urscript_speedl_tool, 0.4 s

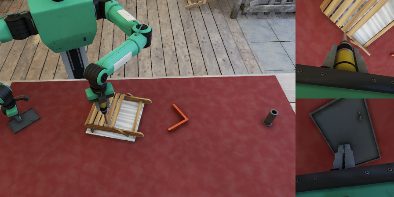R -700 1121 779, 0 100 0, 49 0 -87, 2. L -197 894 688, 0 100 0, 92 0 39, 34. Base. Camera 1136, 1 77 64, 100 -1 0

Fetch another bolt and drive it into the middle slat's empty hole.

speedl(in_tool([0.020, 0.009, -0.047, -0.02, 0.11, 0.02]), a=5) # right
rq_move(255) # right
speedl(in_tool([0.000, 0.000, 0.000, 0.00, 0.00, 0.00]), a=5) # left
rq_move(254) # left
set_base([0.000, 0.000, 0.000])
